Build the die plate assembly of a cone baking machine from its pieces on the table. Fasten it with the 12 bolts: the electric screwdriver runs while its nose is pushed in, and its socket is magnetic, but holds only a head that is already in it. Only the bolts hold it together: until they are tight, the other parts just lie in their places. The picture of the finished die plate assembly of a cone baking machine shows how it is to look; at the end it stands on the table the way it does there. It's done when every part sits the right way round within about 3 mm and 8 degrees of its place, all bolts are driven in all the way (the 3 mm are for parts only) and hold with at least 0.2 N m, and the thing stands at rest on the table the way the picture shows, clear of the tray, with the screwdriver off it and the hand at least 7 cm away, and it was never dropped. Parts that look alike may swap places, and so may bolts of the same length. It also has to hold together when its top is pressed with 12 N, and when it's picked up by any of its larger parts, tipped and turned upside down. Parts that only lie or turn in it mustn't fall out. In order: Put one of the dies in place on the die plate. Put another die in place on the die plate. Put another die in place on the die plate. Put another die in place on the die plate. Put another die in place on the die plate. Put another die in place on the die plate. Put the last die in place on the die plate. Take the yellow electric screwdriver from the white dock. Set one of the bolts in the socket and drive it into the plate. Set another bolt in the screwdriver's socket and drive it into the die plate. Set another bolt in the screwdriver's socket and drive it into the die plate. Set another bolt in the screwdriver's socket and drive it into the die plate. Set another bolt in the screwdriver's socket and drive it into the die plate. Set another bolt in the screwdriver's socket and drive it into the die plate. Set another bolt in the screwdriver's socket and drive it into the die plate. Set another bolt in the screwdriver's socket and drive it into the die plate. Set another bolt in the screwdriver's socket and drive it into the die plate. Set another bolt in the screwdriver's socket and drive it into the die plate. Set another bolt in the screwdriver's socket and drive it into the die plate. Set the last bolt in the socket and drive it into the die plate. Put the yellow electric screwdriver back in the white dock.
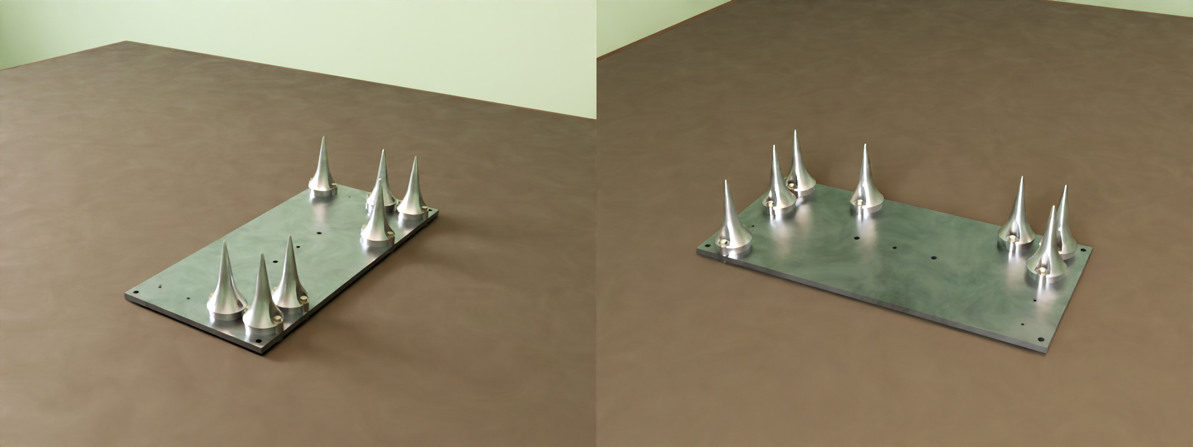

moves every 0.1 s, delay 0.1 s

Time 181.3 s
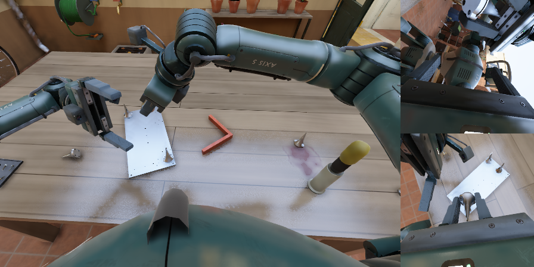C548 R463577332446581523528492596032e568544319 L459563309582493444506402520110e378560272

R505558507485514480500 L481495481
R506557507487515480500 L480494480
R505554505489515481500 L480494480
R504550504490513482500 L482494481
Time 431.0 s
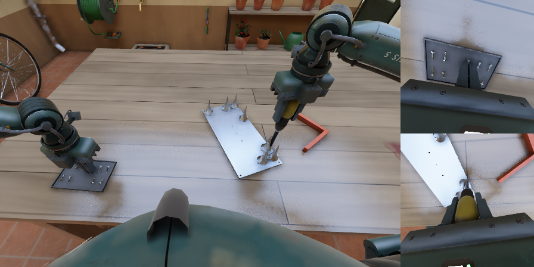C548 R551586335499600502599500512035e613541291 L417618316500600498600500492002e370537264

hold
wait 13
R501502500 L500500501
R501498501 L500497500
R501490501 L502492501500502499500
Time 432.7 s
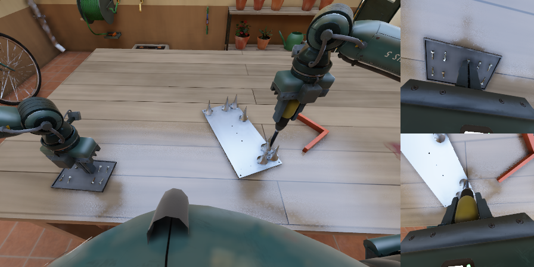C548 R551586335499600502599500512035e613541291 L417618316500600498600500491002e370537264

R501481500 L507488502501506497500
R501469499 L513485503501510495500
R498465496 L519483503502514492500
R497467491500500502500 L525484503503519489500
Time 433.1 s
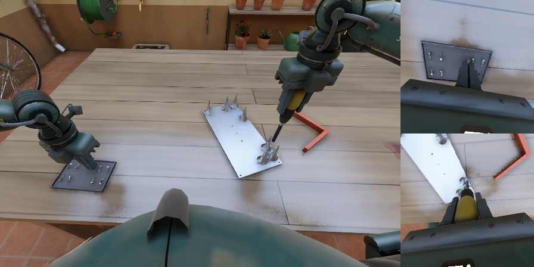C548 R551577334500600503599500511035e613539292 L421612317505600498598495481002e369536263

R496472482499500504500 L528485503504521488500
R493479473499500507500 L530487503506522487500
R487486467499500509500 L530487504507523487500
R478492466498500511500 L529487504508522487500e501500502
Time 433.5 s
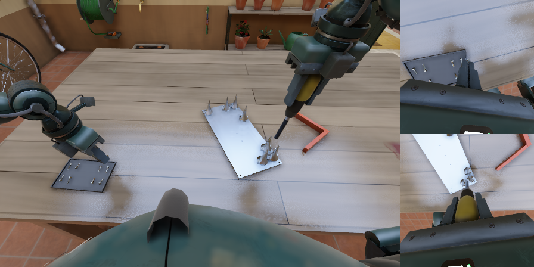C548 R547566324491600502599509511035e615536288 L434605318524597501583480448002e369536263

R468495470498500512500 L529486504509521488500
R457496477498499512500 L530486505510521488500
R449495485498499512500 L530486505511521488500
R444492490498500512500 L529486505512521488500
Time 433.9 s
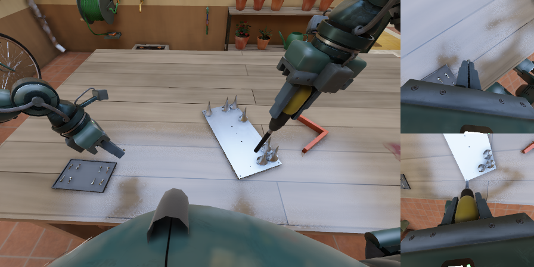C548 R534565315477597500597523512035e615536289 L445601319539592504562477425002e370537264

R442491490498500513500e476497525 L529485504513520488500
R443491491498500513500 L529485504513519488500e502506505
R446491495498500513500e475499523 L529484504514519488500
R451491503498500513500 L528483505515517489500
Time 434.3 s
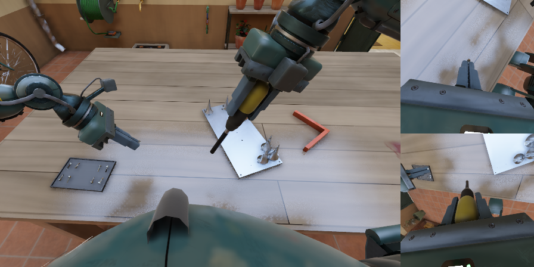C548 R507560311458591497590542511035e603534302 L458594321558581506530486406002e371540267

R457495514498500513500 L526487503513514491500
R465494525499500512500 L522486502510511493500
R473495531499500511500 L517487502507507495500
R482496530499500508500 L512489502504504497500
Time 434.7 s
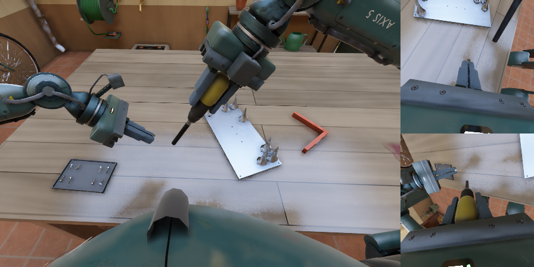C548 R493558317445584495583555510035e596537307 L467589322567574508514498401002e373542269

R489498523499501506500 L507492501
R494498514 L503495501
R497499506501500502500 L501498500
hold
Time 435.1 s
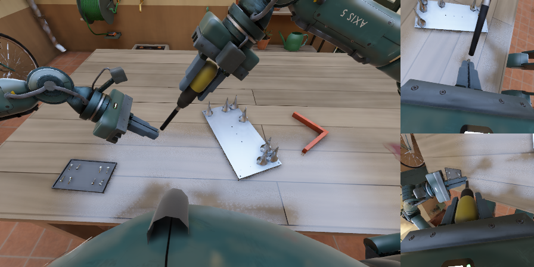C548 R489557326439579494579561509035e592540309 L469586323568573508512500401002e374542270

hold
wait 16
L500499500
L501498500
L502497501
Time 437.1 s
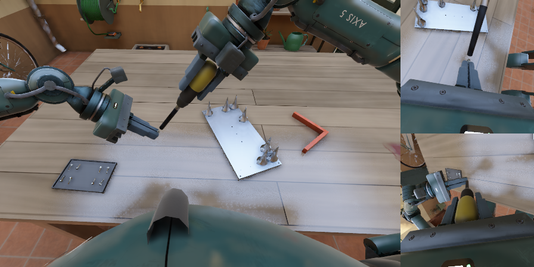C548 R489557326439579494579561509035e592540309 L469586323568573508512499401002e374542271

L503497501
L503496501501500499500
L503496501
L503496500500500500500
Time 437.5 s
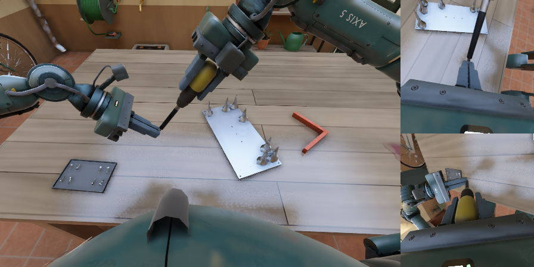C548 R489557326439579494579561509035e592540309 L470585323569572508512500401002e374541271

L504495500
L504495501
L505494501
L505493501
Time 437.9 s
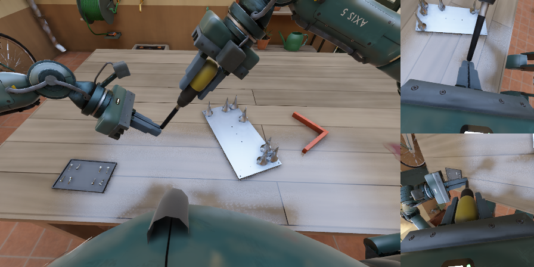C548 R489556326439579494579561509035e592540309 L471584323568573508512500401002e375541272

L505493500
L505494500
L504495500
R498503499 L502496500
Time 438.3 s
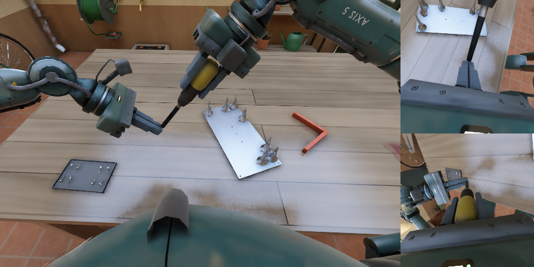C548 R490556326439579494579561510035e592540309 L472582323567573508512499401001e375540273

L501498500
L501499500
L501499501
L500499500
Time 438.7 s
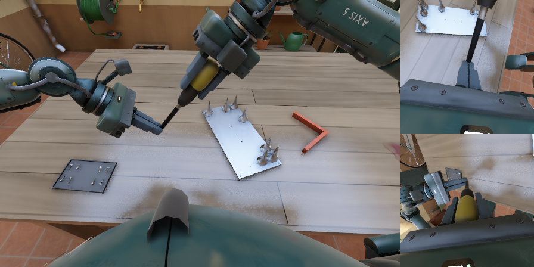C548 R490556326439579494579561509035e592540309 L472583323568573508512499401002e375540273

L500499500
L501500500
L501500500
L500500500
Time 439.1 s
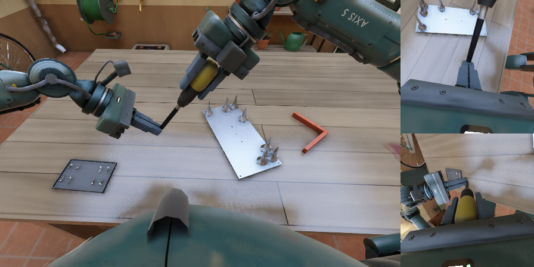C548 R489557326439579495578561509035e592540309 L472583323568573508512500401002e375541272

L499500500
hold
hold
hold
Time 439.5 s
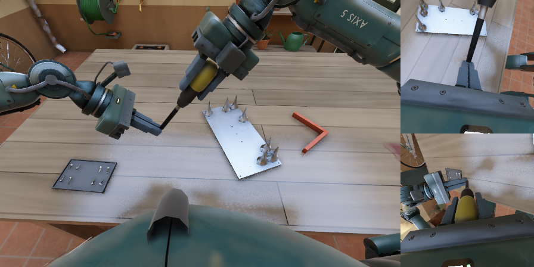C548 R489557326439579495578561509035e592540309 L472583323568572508512500401002e375541272

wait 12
L500500500
hold
hold
hold
hold
hold
hold
hold
hold
hold
hold
hold
L500500500500500500515
L500500500500500500507
hold
hold
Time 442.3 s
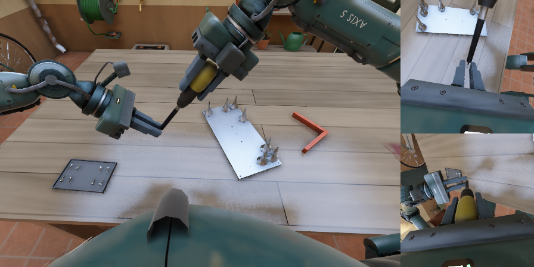C548 R489557326439579495579561509035e592540309 L472583323568572508512500401007e375541272

hold
R502497500 L497501500501501500500
R505494500 L493502499502502501500
R514492501500500497500 L484505499505505504500
R525493501501500494500 L476509499508510507500
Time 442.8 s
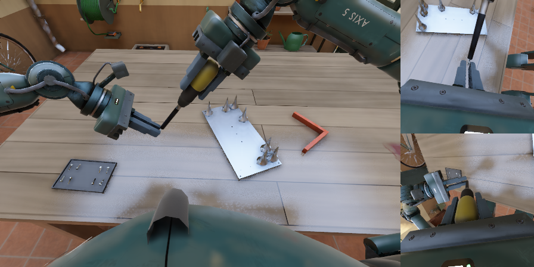C548 R490556326439579494579561509035e593540309 L470584323568573508510501401007e374541271

R536496500501500490500 L467513499513516511500
R545500498502500486500 L461517499516522515500e493497488
R552504497502500483500 L457519499517526517500
R556507497503500481500 L456520500517529518500
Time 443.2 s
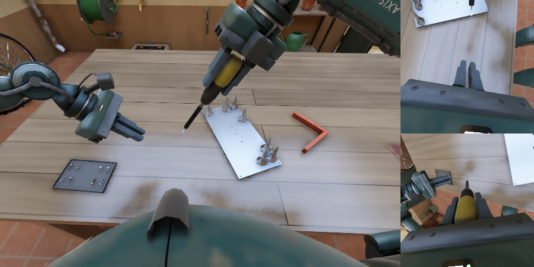C548 R504555325451587496586550510035e598537305 L457589323559581508488518402007e371542266

R558508497503500480500 L456521500516531518500
R559507497503500479500 L457520499514532518500
R556508497502500480500 L457519499512533518500
R550509498502500482500 L457519500511534518500
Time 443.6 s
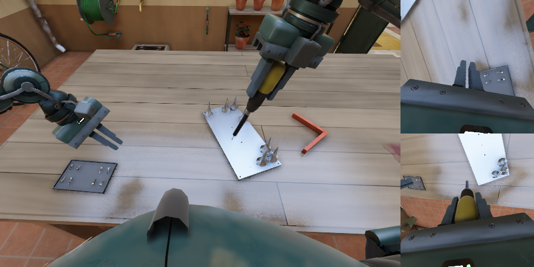C548 R528560324477597500597523512035e607534298 L439598323540592506442530424007e369542263

R540514499502500486500 L457519500509534518500
R529518500501500490500 L457519500506534517500
R517524500501500494500 L459518501504534516500e500498500
R508527500500501497500 L461518501502532515500
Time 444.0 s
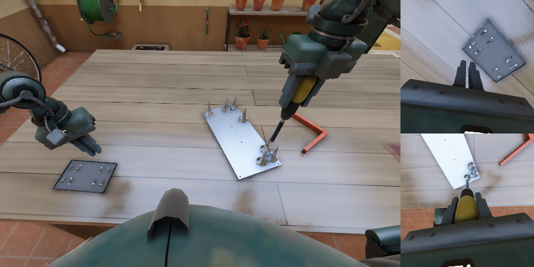C548 R545566324497600502599503512035e612535292 L421606323518598504408518465007e368543261

R502527499500500499500 L468518500501526512500
R501524500 L476518500500519509500
R500518501 L485515500500512506500
R500512501 L493510500
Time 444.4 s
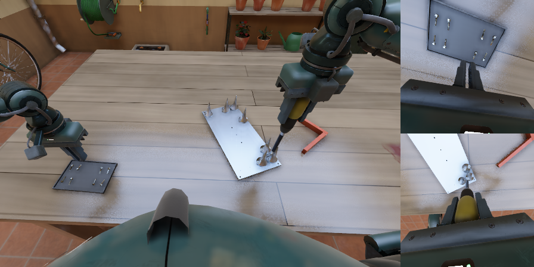C548 R548577323500600502599500512035e614539290 L407614324502600502400502503007e368543261

R500506500 L498506500500502501500
hold
hold
hold
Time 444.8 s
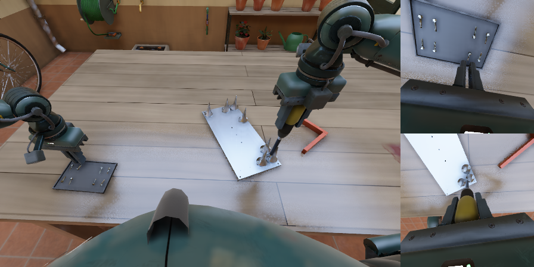C548 R548581324500600502599500512035e615540289 L405617324499600502400499509007e369544261

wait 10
R500500500
R500501500
R500502500
R500502500
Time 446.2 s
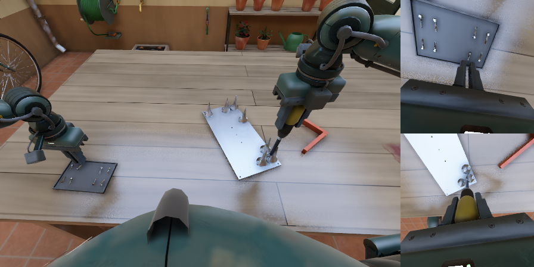C548 R548581324500600502599500512035e615540289 L405617324499600502400499509007e369544261

R499502500
R499502500
R499503499
R500503499
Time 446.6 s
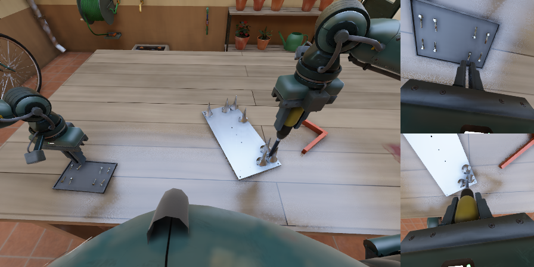C548 R547583324500600502599500512035e615541289 L405617324499600502400499509007e369544261

R500504500
R500504500
R500503500
R500502499
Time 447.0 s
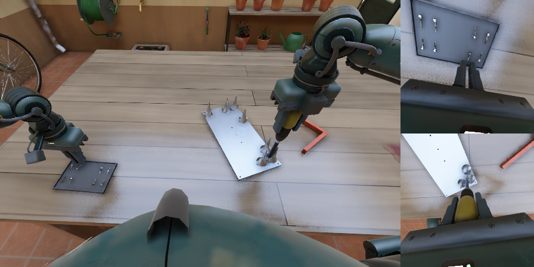C548 R547585324500600502599500512035e615541289 L405617324499600502400499509007e369544261

R500501500
R500501500
hold
hold
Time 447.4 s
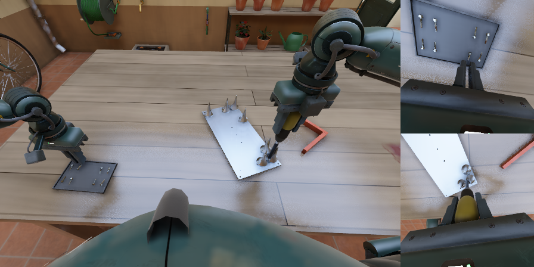C548 R547586324500600502599500512035e615542289 L405617324499600502400499509007e369544261

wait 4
R500501500
R500502500
R500503500
R500504500
hold
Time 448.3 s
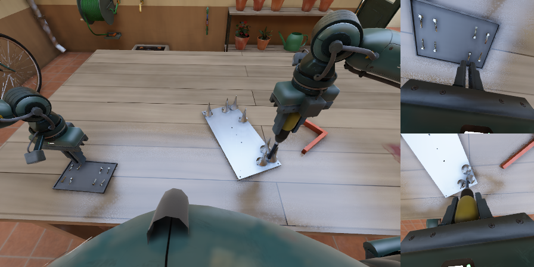C548 R547586324500600502599500512035e615542289 L405617324499600502400499509007e369544261

R500504500
hold
hold
R500504500
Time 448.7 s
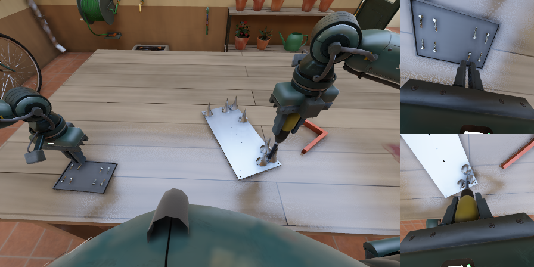C548 R547586324500600502599500512035e615542289 L405617324499600502400499509007e369544261

hold
hold
hold
hold
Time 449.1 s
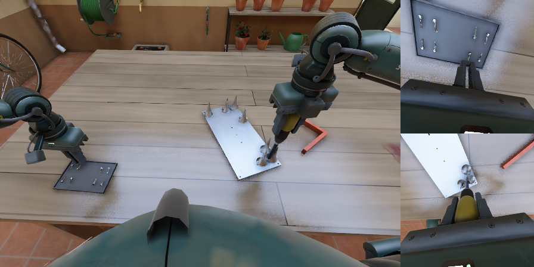C548 R547587324500600502599500512035e615542289 L405617324499600502400499509007e369544261

hold
Re498515501
R500504500
hold
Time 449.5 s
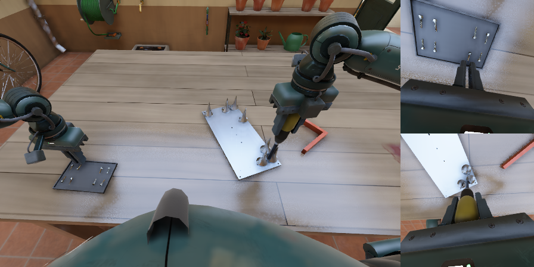C548 R547587324500600502599500512035e615546289 L405617324499600502400499509007e369544261

hold
hold
R500504500
hold
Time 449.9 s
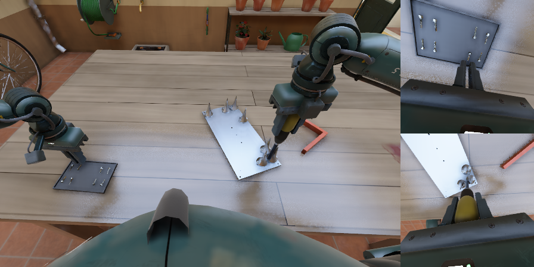C548 R547587324500600502599500512035e615546289 L405617324499600502400499509007e369544261

R500504500
L500500499
R500505500 L500501498
L500503497
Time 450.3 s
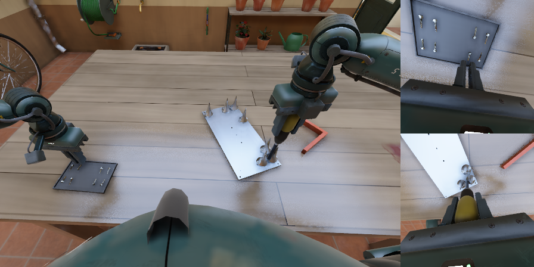C548 R547587324500600502599500512035e615546289 L405617324499600502400499509007e369544261

L500504496
L500504496
L500505496
L500505497
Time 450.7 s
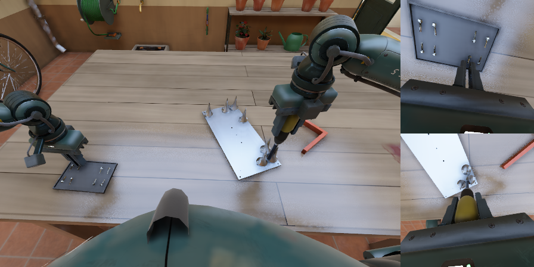C548 R547587324500600502599500512035e615546289 L405618322500600502400499509007e368544260

R500504500 L500505499
L500503500
L500502501
R500505500
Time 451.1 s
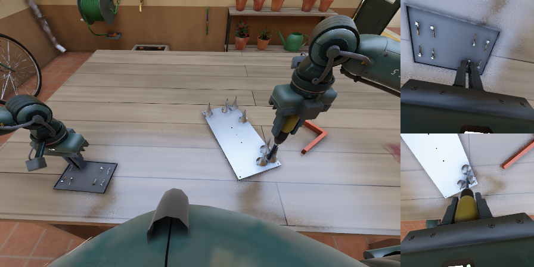C548 R547588324500600503599500512035e615546289 L405620321499600502400499509007e368545260

hold
hold
hold
hold
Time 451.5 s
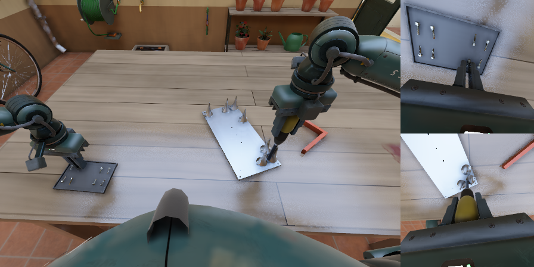C548 R547588324500600503599500512035e615546289 L405620321499600502400499509007e368545260

hold
R500504501 L500502501500499500497
hold
L499502501500500500500
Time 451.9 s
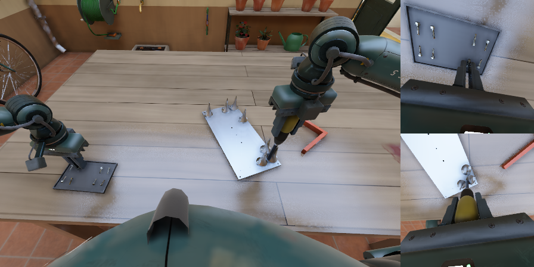C548 R547588324499600502599500512035e615546289 L405620321500600502400500508002e368545260

R499504500 L499502501500500500497
hold
R500504500
hold
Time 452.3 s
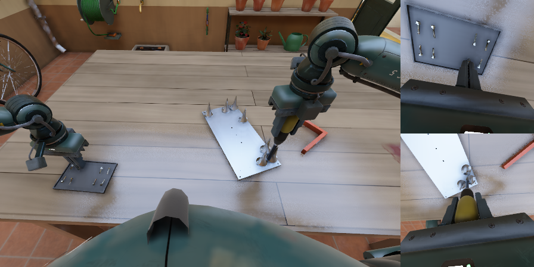C548 R547588324500600502599500512035e615546289 L405620321500600502400500508001e368545260

R500504500
hold
R500505501
hold
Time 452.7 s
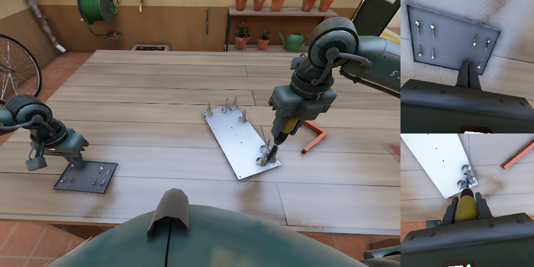C548 R547588324500600503599500512035e615546289 L405620321500600502400500508001e368545260

hold
R500504500
hold
hold
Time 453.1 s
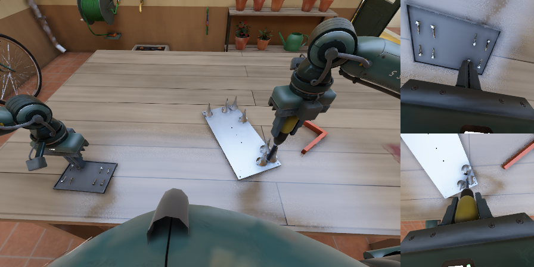C548 R547588324500600502599500512035e615547289 L405620322500600502400500508001e368545260

hold
hold
hold
hold
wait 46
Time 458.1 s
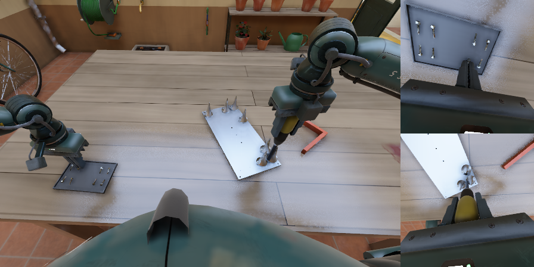C548 R547588324500600503599500512035e615547289 L405620322500600502400500508002e368545260

hold
R500503501 L500500500
R500499501 L502496500500499499500
R500492501 L507489500500495498500
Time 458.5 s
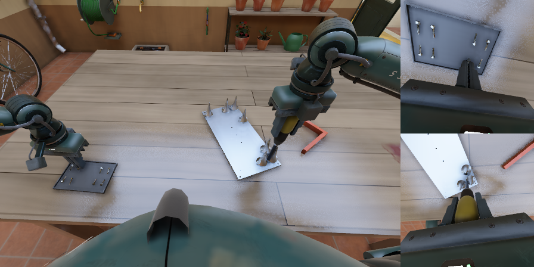C548 R547588324500600502599500512035e615546289 L405620321500600502400500508002e368545260

R499483500 L513483501501489495500
R499473500 L522480501500481491500
R498467499 L530478500499473488500
R494467500500500502500e496481506 L537478500497468486500
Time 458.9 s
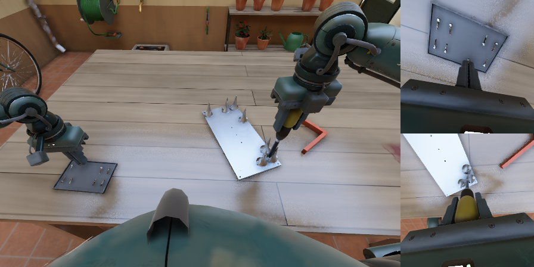C548 R547580324499600502599500512035e613543291 L412613321509600503401509487002e368544259

R488470501499500504500 L540480501495466484500
R477476501499500507500 L543483501494465482500
R466482501498500511500 L545487501491465482500
R456486502498500514500e485497515 L546486502489465482500
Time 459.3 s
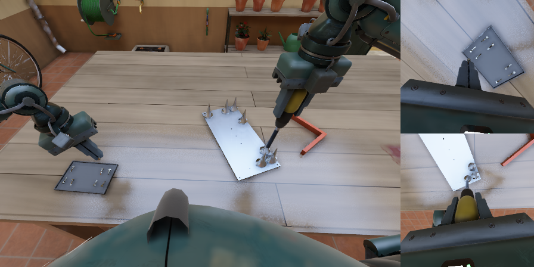C548 R542571324494600502599506512035e611540294 L427607321526596505419525447002e368544260

R450489502498500516500 L546485503487466482500e504503509
R446492501498500518500e482503516 L546485503486467481500
R446494500498500518500 L545486501483468481500
R447490500498500518500 L544482501483471482500
